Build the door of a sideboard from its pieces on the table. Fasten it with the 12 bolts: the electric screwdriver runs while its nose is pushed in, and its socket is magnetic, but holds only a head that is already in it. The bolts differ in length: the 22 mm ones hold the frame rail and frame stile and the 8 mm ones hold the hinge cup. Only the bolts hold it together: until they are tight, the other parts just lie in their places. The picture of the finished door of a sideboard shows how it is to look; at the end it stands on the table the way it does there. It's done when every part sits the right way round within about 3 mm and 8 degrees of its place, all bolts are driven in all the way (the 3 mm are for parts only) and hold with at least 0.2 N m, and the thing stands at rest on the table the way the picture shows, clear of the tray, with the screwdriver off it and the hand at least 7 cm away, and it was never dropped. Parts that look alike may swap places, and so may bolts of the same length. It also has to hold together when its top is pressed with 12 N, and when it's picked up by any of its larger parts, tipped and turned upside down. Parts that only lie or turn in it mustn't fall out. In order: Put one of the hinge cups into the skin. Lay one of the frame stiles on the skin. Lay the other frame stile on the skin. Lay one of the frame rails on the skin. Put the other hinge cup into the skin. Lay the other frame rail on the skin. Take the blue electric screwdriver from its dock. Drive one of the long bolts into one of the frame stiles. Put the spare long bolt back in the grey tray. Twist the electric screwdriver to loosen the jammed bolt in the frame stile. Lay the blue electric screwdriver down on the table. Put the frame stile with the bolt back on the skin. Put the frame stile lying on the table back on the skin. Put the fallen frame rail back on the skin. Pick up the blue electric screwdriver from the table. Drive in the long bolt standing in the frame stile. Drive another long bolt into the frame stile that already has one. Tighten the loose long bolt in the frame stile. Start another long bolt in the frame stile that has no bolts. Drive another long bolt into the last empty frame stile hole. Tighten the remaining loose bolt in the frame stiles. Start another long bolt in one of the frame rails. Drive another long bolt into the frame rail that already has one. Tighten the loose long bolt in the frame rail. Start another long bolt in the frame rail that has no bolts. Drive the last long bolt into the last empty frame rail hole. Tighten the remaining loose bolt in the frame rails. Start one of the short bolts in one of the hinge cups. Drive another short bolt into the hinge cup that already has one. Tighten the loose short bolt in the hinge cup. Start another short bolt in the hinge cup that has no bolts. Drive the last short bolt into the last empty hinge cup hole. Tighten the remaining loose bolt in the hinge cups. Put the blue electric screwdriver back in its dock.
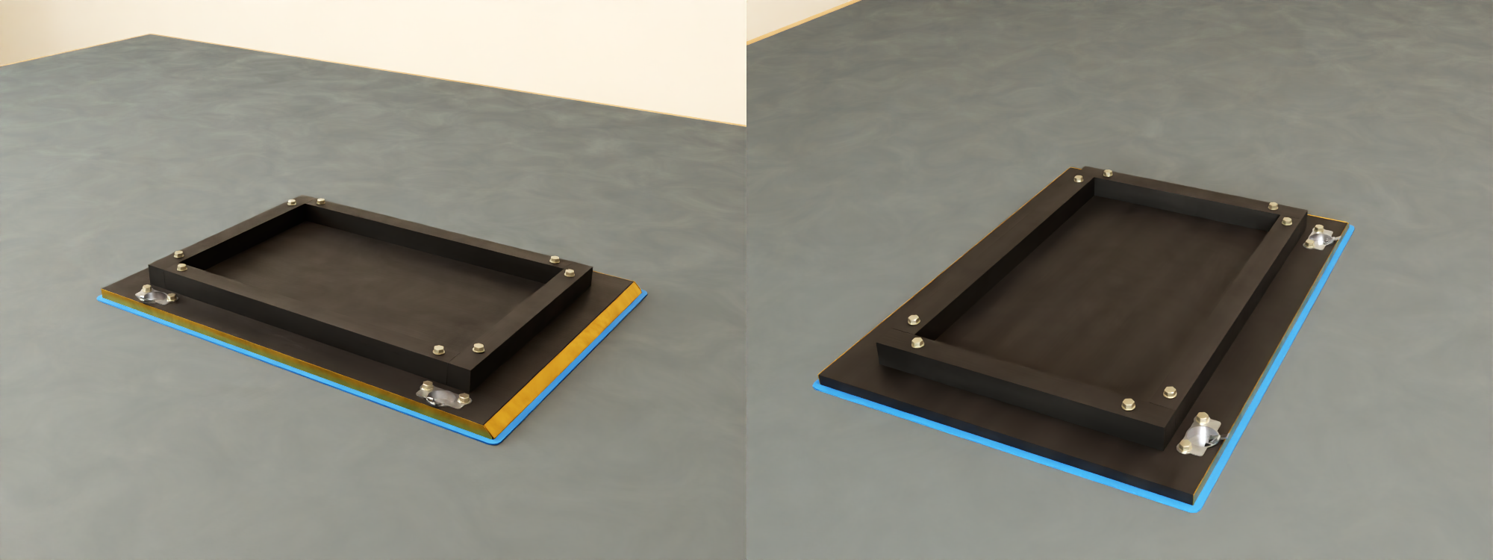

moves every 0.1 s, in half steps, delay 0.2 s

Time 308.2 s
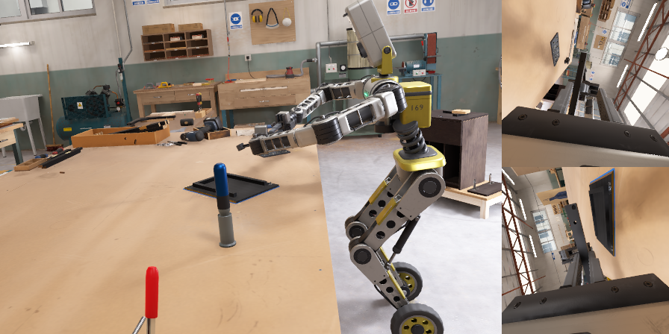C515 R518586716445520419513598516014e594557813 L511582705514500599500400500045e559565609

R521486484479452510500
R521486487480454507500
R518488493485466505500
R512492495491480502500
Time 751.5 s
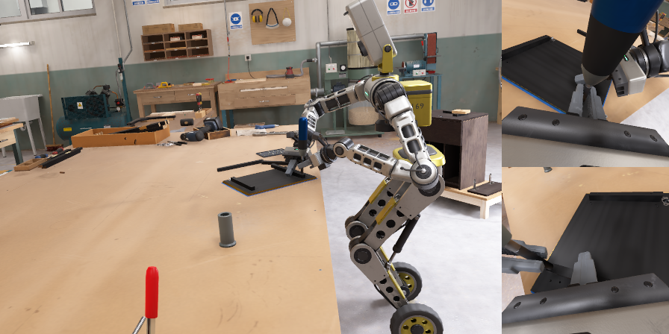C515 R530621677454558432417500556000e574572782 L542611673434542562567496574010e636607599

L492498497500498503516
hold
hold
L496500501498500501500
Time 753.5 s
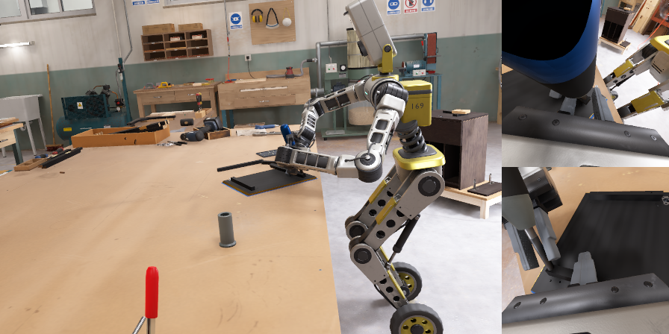C515 R530621678454558433417500556000e573571782 L544612673539544581588510453027e587595598

hold
L500504497
hold
hold
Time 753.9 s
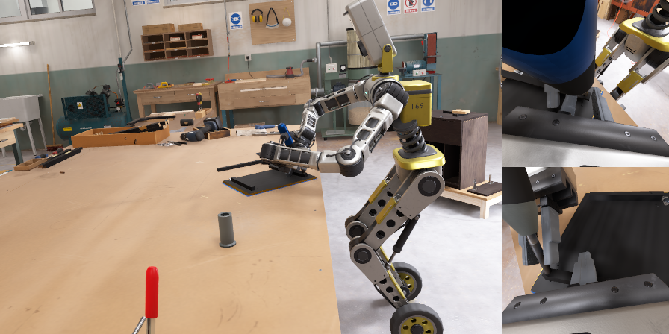C515 R530621678454558433417500556000e574572782 L544612672559547565569511429026e576592605

hold
hold
hold
hold
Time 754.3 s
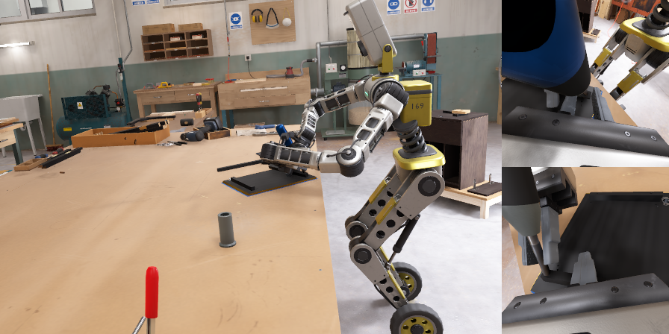C515 R530621678454558433417500556000e574572782 L544612672559547565570511429026e577592605

hold
hold
hold
hold
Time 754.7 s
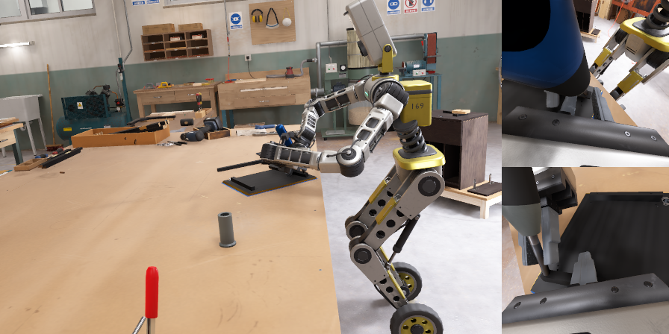C515 R530621678454558432417500556000e574572782 L544612672559547566570511429026e577592605

hold
hold
hold
hold
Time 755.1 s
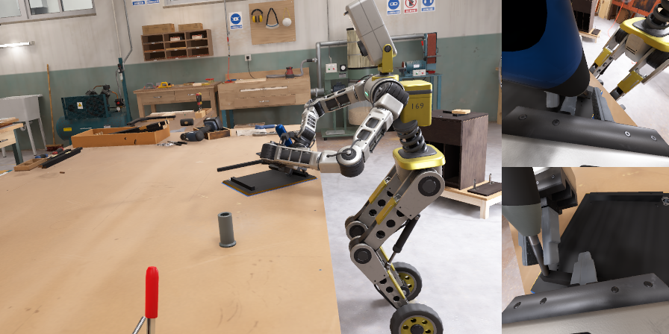C515 R530621678454558432417500556000e574572782 L544612672559547566570511429026e577592605

hold
hold
hold
hold
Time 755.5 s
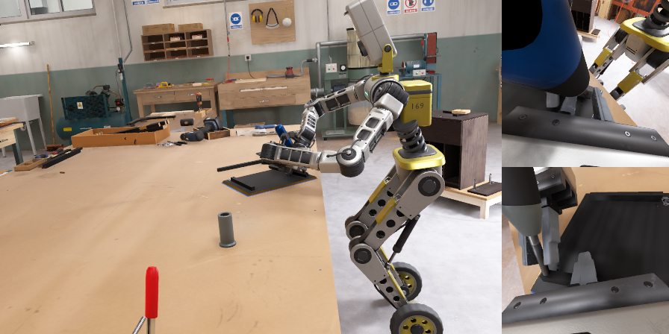C515 R530621678454558432417500556000e574572782 L544612672559547566570511429026e577592605

hold
hold
hold
hold
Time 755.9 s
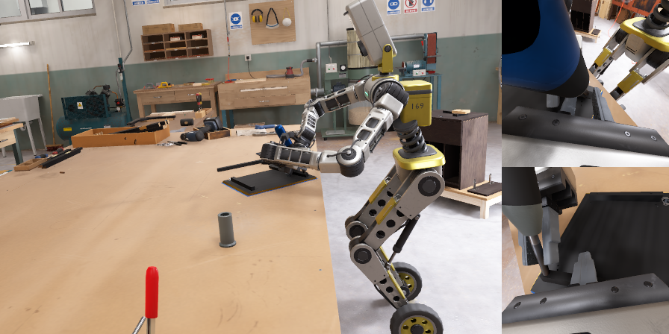C515 R530621678454558432417500556000e574572782 L544612672559547566570511429026e577592605

hold
hold
hold
hold
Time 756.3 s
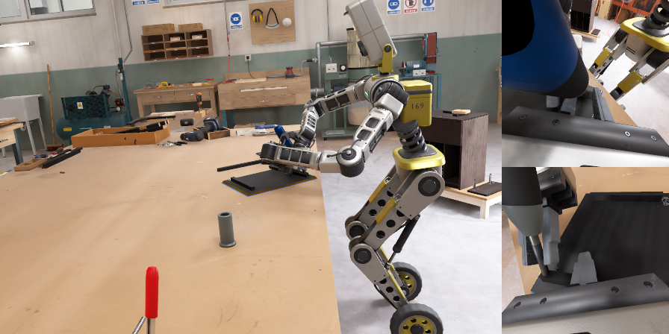C515 R530621678454558432417500556000e574572782 L544612672559547566570511429026e577592605

hold
hold
hold
hold
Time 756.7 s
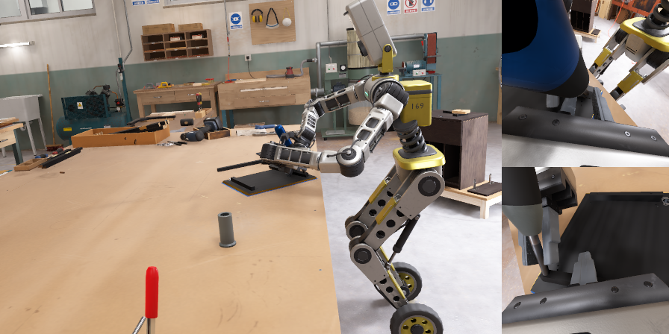C515 R530621678454558432417500556000e574572782 L544612672559547566570511429026e577592605

hold
hold
hold
hold
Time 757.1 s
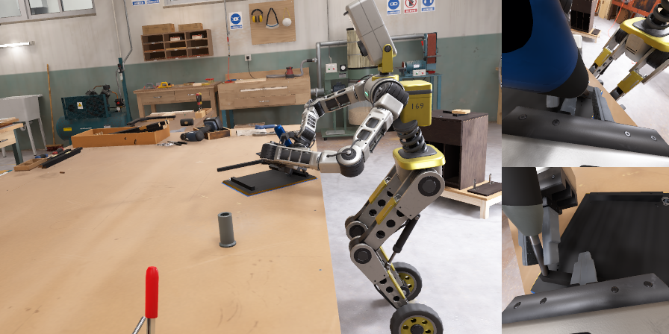C515 R530621678454558432417500556000e574572782 L544612672559547566570511429026e577592605

hold
hold
hold
hold
